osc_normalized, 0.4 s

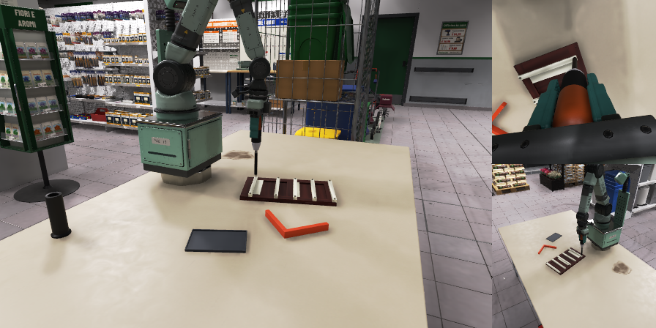R 268 59 189, -5 0 -100, -12 99 1, 36. Camera 700 -980 450, -39 86 -32, 91 41 0

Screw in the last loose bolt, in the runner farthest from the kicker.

[0.003, 0.000, -0.007, 0.000, 0.000, 0.000, 0.97]
